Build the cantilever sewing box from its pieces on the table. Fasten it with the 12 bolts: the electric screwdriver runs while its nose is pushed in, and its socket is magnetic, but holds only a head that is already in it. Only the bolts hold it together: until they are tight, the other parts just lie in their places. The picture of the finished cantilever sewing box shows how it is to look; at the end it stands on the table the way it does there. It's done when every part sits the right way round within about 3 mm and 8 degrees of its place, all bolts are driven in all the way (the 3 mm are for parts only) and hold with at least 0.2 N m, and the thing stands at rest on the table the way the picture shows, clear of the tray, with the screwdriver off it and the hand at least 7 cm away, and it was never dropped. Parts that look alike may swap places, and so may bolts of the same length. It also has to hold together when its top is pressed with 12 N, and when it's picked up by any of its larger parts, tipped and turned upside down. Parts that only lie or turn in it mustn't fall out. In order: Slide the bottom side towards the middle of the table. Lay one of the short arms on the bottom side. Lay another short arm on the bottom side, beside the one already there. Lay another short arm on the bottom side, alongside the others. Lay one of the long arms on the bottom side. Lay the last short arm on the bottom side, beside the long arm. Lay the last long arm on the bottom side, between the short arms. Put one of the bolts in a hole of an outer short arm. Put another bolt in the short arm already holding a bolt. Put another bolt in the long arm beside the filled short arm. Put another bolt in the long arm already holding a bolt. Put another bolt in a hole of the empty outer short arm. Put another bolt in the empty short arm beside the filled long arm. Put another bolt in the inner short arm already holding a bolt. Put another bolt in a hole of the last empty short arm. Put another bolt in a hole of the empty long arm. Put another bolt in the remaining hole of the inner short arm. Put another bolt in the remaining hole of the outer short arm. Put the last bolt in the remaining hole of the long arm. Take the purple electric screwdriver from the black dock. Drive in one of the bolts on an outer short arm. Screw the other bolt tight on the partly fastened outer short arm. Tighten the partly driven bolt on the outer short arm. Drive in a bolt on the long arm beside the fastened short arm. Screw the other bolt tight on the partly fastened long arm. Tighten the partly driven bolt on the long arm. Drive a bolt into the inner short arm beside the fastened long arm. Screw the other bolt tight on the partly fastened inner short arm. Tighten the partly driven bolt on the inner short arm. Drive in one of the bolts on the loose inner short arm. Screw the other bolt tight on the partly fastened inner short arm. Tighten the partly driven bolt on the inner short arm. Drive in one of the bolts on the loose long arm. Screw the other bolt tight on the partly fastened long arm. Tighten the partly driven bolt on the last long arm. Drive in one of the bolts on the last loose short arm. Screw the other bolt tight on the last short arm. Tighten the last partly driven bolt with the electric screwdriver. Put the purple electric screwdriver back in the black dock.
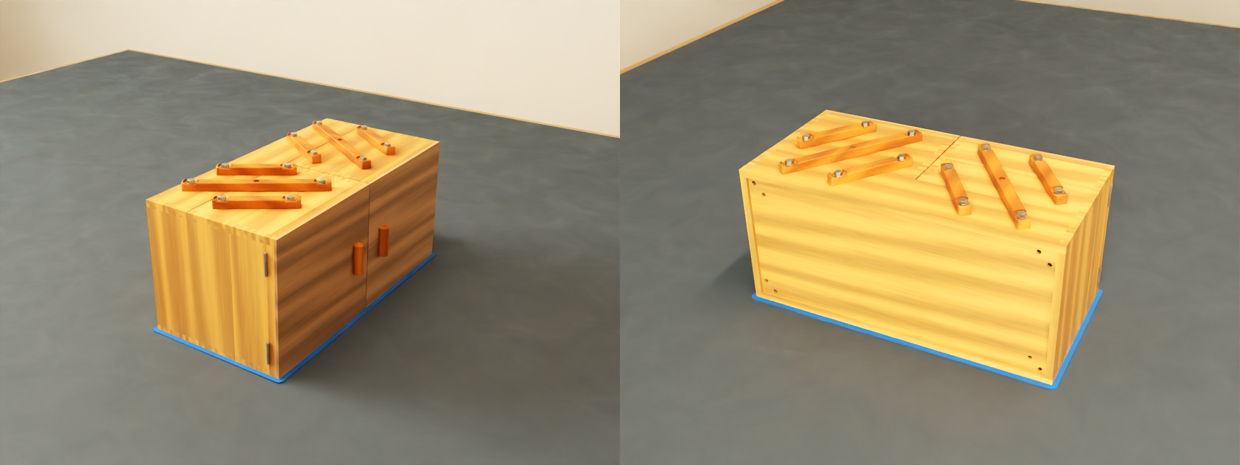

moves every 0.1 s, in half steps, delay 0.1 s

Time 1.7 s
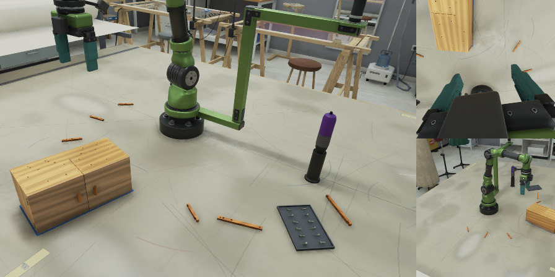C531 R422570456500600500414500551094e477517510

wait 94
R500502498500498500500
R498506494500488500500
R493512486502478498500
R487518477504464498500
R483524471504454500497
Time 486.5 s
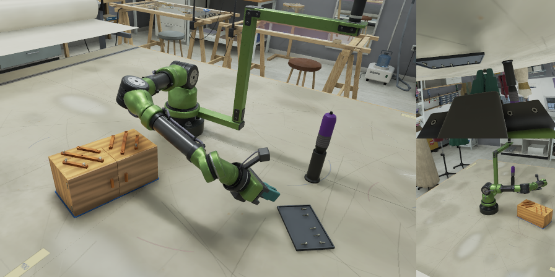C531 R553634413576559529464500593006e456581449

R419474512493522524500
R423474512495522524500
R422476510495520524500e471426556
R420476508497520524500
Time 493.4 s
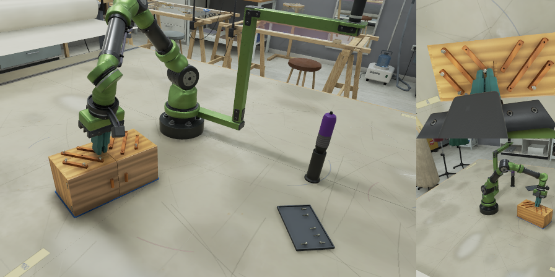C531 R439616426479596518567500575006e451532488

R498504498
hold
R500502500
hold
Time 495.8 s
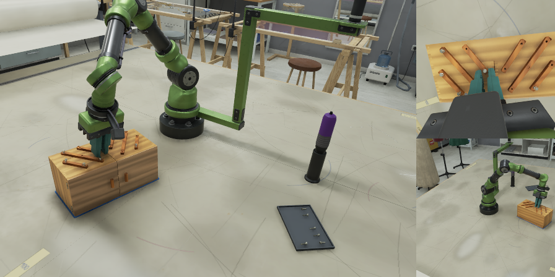C531 R439617426479596518567500575012e451532487

hold
hold
hold
hold
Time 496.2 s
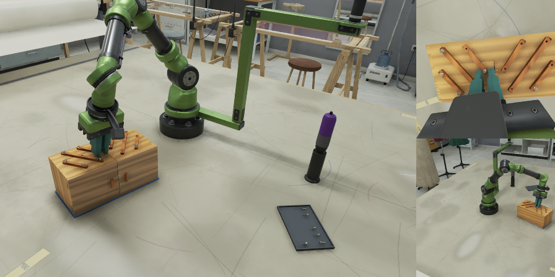C531 R439617426479596518567500575012e451532487

hold
hold
hold
hold
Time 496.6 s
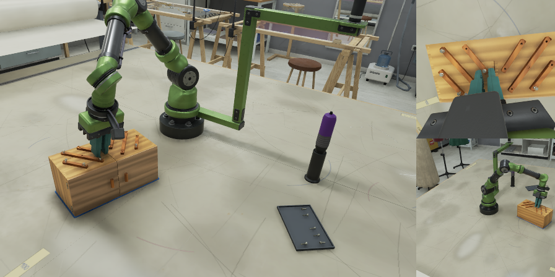C531 R439617426479596518567500575012e451532487

hold
hold
hold
hold
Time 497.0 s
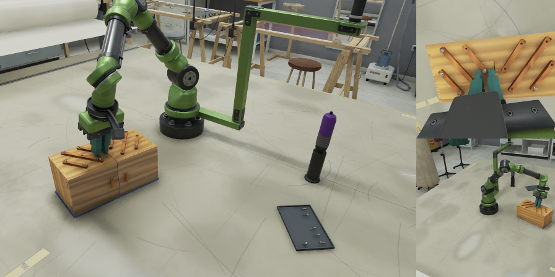C531 R439617426479596518567500575012e451532487

hold
hold
hold
hold
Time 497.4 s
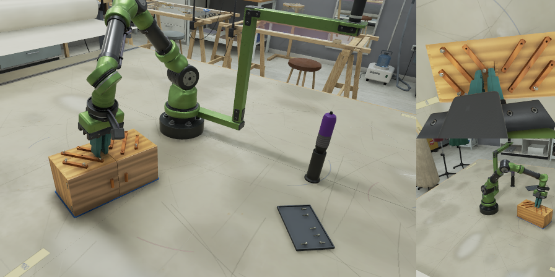C531 R439617426479596518567500575012e451532487

hold
hold
hold
hold
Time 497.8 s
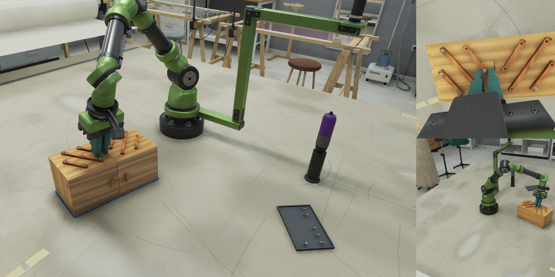C531 R439617426479596518567500575012e451532487

hold
hold
hold
hold
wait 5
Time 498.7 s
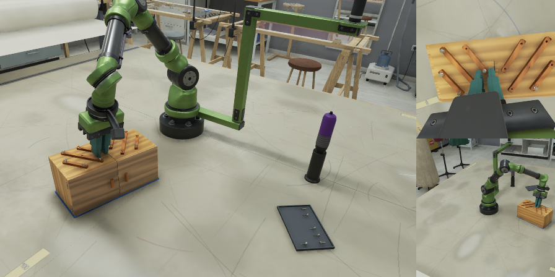C531 R439617426479596518567500575012e451532487

hold
hold
hold
hold
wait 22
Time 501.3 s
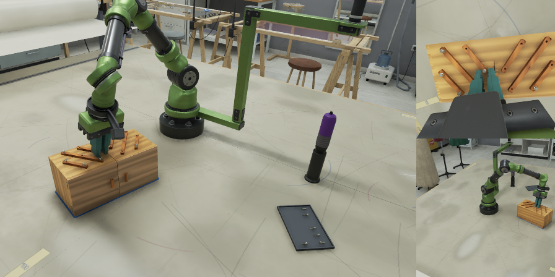C531 R439617426479596518567500575012e451532487

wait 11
R502496500
R506482496
R514464491500496500500
R529448485500488500500
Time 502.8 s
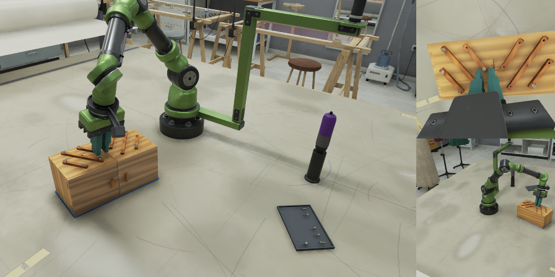C531 R440615425479596518566500575012e451532487

R545446482498478498504
R555464483498466496500e518486509
R562486491498458496500
R564502495498452496500
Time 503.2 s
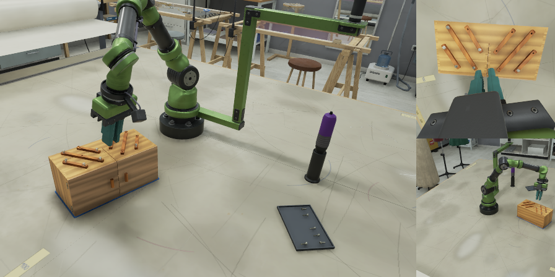C531 R450606422478597513551500586012e456529489

R564508499498450496500
R562512501500450494500
R560514501500452494500e500496508
R562514499500452494500
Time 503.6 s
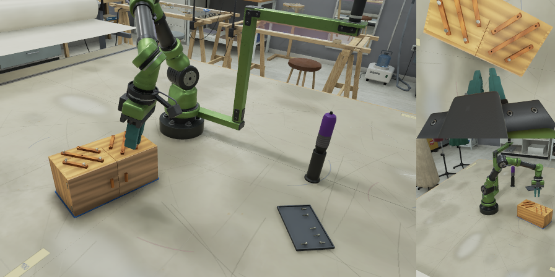C531 R463607422478597504516500599016e459526491

R562514499500450494500
R560512499500450494500
R558512497502452494500
R558514499502452494500e489510489
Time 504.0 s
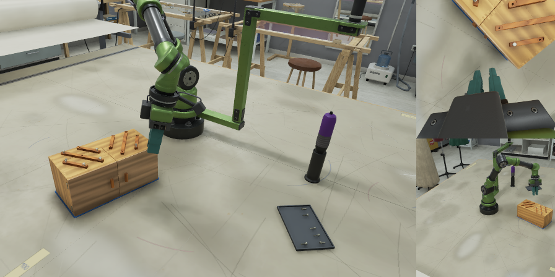C531 R476610422482598496480500598016e460526491

R558518501502450494500
R556518501502450494500
R556518499504450496504
R556514497504452496500
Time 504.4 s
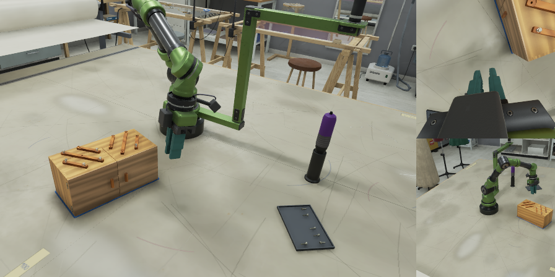C531 R489614422488599492446500584016e458528488

R556512497504452496500
R556510497504452496500e494520470
R556512497504450496500
R554510495504450496500
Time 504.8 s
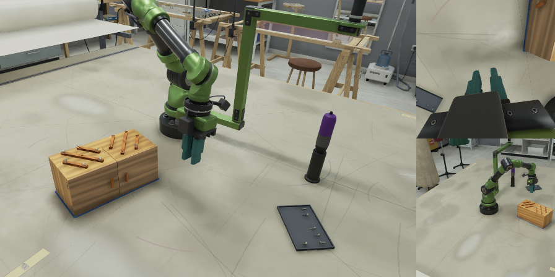C531 R501617421493599492419500559020e458531483

R554510495504452496500
R556512495506452498500
R556514495506450498500
R554516495506450498500e516528459
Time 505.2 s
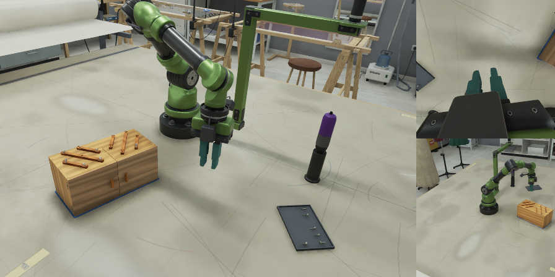C531 R513619420498600494403500526020e460536475

R554516493504452500500
R554516491504452500500
R552516491504450500504
R552516491506450500500e530532460
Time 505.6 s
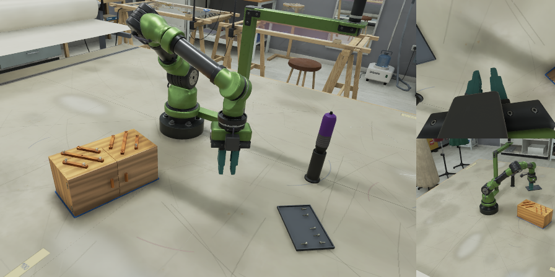C531 R524622419501600497401500490020e464541467

R556514493506452502500
R558514491504452502500
R558512491504450502505
R557514487504450502500
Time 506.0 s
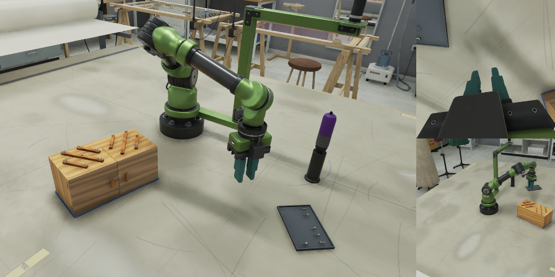C531 R536626417500600501411500455026e473547459

R557514487504450502497
R556514489502450504500e555532475
R554514489502452504500
R553514487502452504500
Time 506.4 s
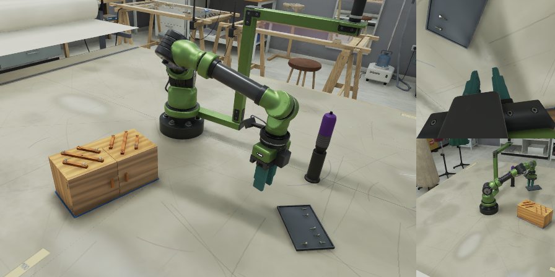C531 R548628414496600504433500425023e484553453

R555514485502450504500
R559514485502450504500
R559514485502450504500
R559512485500450504500
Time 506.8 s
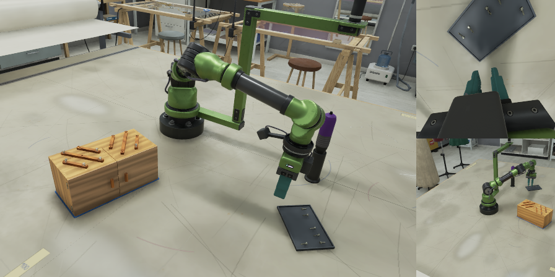C531 R560631411492600504464501407023e499560451

R559514487500452504503
R556528489500454504500
R548540490498460504500
R532544492498474502500
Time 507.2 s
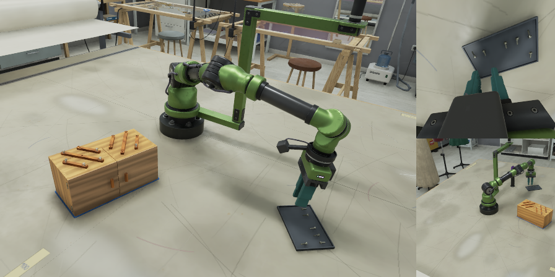C531 R572636409488599501498501400023e515567452

R516538493498488502500
R506522496
hold
hold
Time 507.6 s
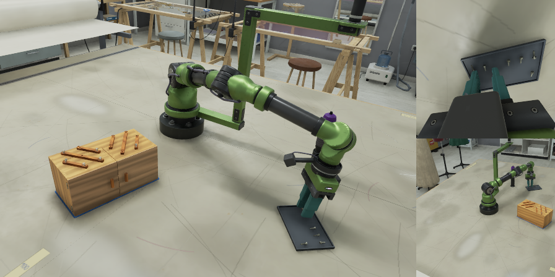C531 R575643408486599499507500400026e521574453

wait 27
R500500500500500500496
R500500498
R500502496
hold
R500504500500500500496
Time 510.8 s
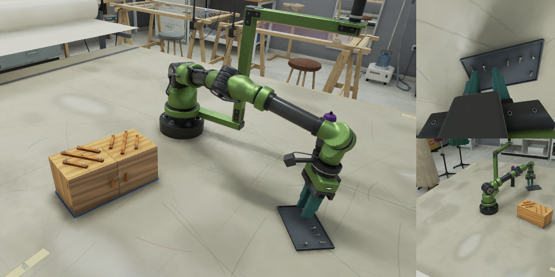C531 R575643407486599499507500400023e521574453

hold
R500504500502500500496
R500504502
R500506502500500500496
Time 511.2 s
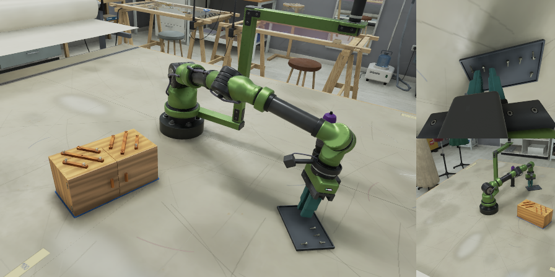C531 R575643407486599499507500400015e521575453

R498506500
R500508500
R500508502
R500506502
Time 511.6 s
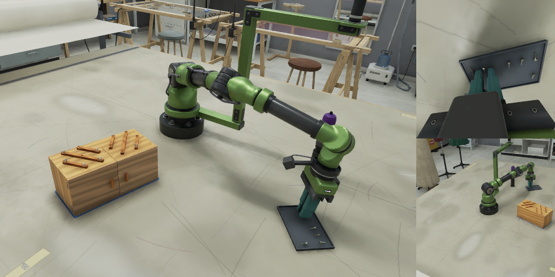C531 R575645407486599499507500400011e521575453

R500504502
R500504502
R500504500
R500504498
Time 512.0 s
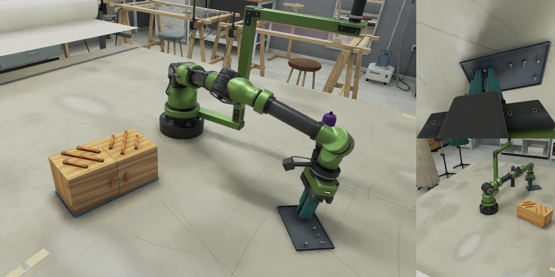C531 R575646408486599499507500400011e521575452

hold
hold
R500502500500500500497
hold
hold
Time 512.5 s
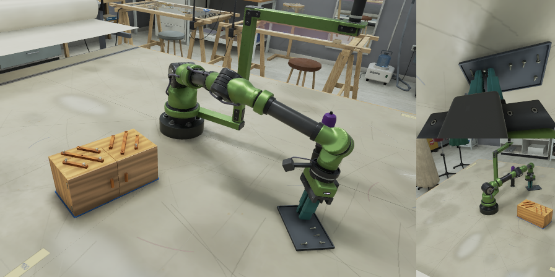C531 R575646408486599499507500400011e521575452

R500502500500500500497
hold
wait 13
R498494502500504500500e494502496
R496484502500512500500
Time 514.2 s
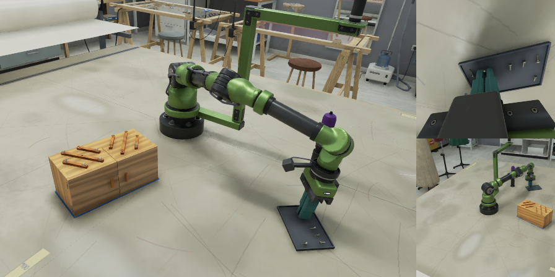C531 R575646408487599499507500400006e521575452

R494478502500528500500
R492482502500546500500
R492490504500558500500
R492496506500562500500
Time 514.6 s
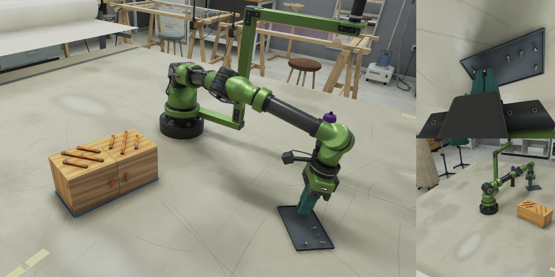C531 R574643408487599502487500401006e520574452

R492498508500564500500
R492498506500564500500
R494498506500564500500
R496498506500564500500e482502491
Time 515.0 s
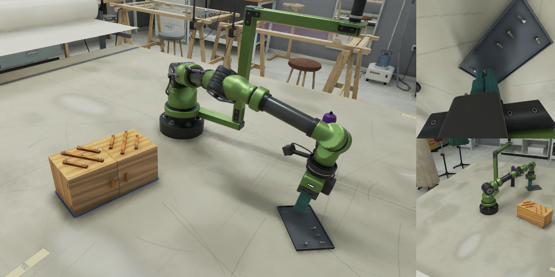C531 R573642410489599508444500417006e518573451

R496498506500564500500
R496500504502564500500
R498500502500564500500
R500500504500564500500
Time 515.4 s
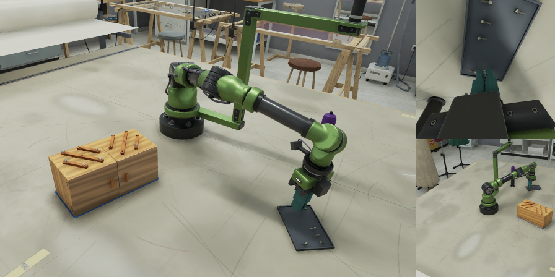C531 R572642411494599512412500452006e514573450

R498498502500564500500
R496498500500564500500
R496498500500564500500e472498491
R498498498500564500500
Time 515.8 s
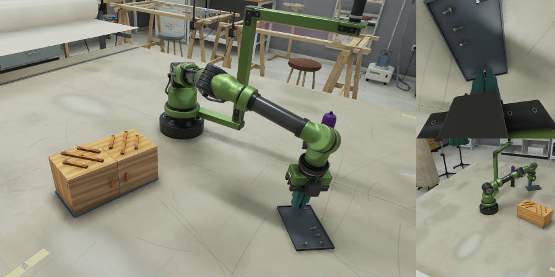C531 R571642411500599514400500498006e510572449

R498500498500564498500
R498498498500564498500
R496500496500564500500
R498500494500564500500
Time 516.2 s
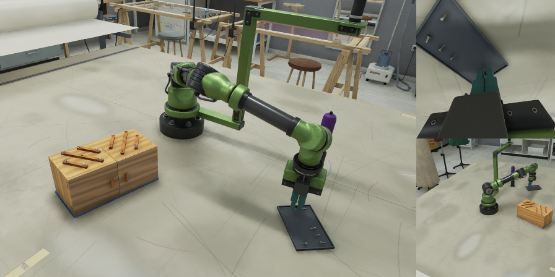C531 R571641411507599512410501544006e504571448

R498502494500564500500e480496497
R496504496500562500500
R496510496500550500500
R498518496500534500500
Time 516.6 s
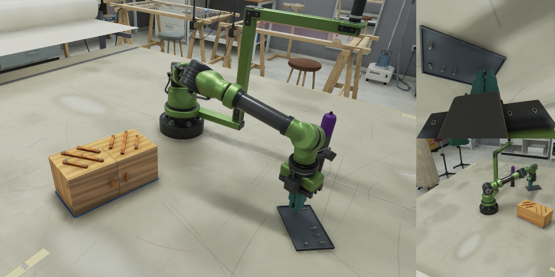C531 R570642410511599508439500579006e500569447

R498520496500520500500
R498514498
R500508500
R500506500
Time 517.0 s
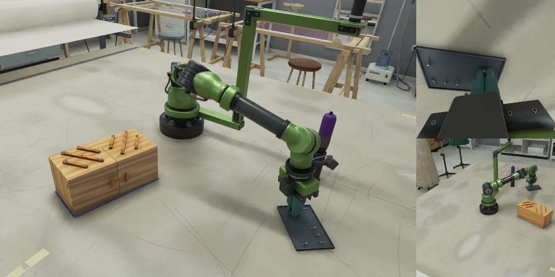C531 R570645409513599506454500589006e499570447

hold
R500502498
R500502498
R500502500500500500506
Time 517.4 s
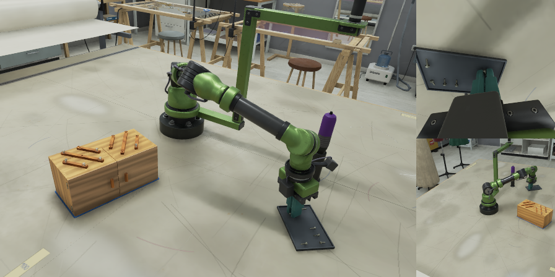C531 R570646409513599506454500589006e499570447

hold
hold
hold
hold
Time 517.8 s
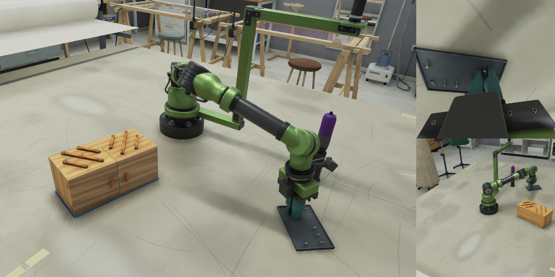C531 R570646409513599506454501589012e499570447

hold
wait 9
R500490500
R500480500500500500505
R502474500
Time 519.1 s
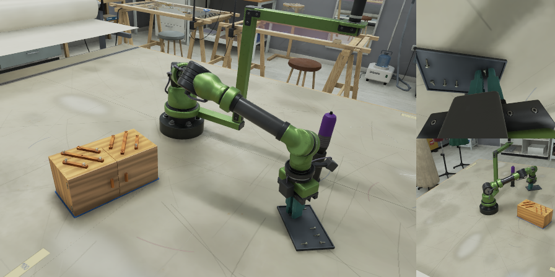C531 R570646409513599506454500589012e499570447

R500474500
R500482500
R500494500500500500497
hold
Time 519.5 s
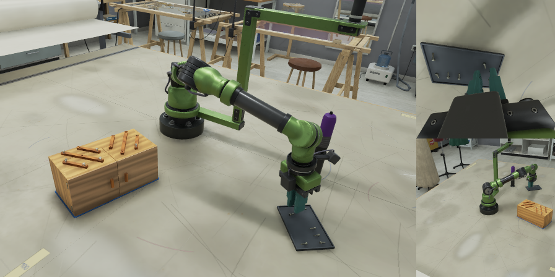C531 R570641409513599506454501589017e499567448

hold
R500500500
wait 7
Re508490506
Re519476513
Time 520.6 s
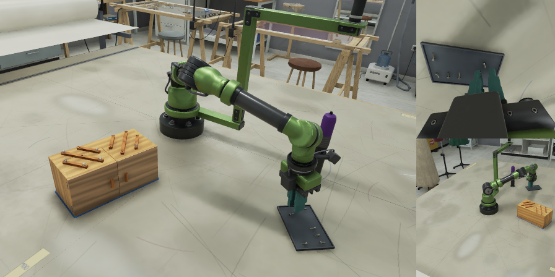C531 R570641409513599506454500589014e499567448

Re525468519
Re527470521
Re529472521
Re529474521
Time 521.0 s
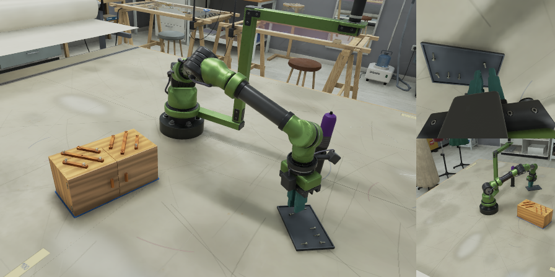C531 R570641409513599506454500589014e504561451

Re529478521
Re531482520
Re531484520
hold
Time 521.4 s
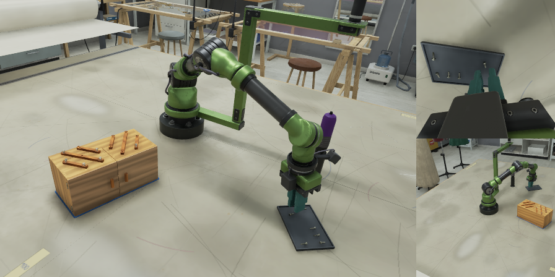C531 R570640409513599506454501589014e509557455

R500498498500500500500e517492511
hold
hold
hold
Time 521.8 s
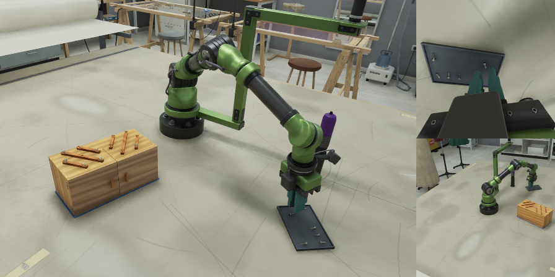C531 R570641409513599506454500589014e513555458

hold
R500500502500500500504
R500500502504500496500
R502500500507500488500
R500500498513500475500
R500500502518500463503
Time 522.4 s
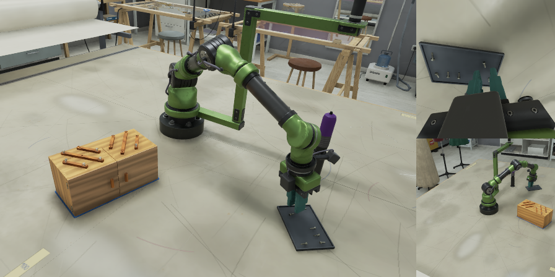C531 R570640409517598509454500589018e511555457

R498500500524500455500
R498498500526500451500
R498498498526500451500
R496500498526500451504
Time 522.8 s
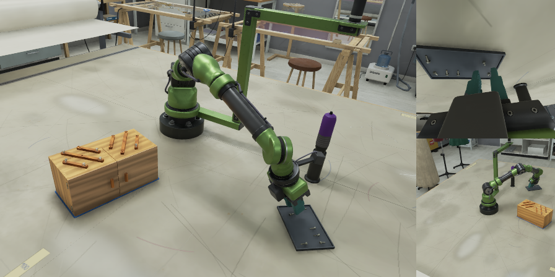C531 R570640409545586523454500589021e497561450

R494500498528500451500
R494498496526500453500
R496498496520500461500
R496500498515500471500
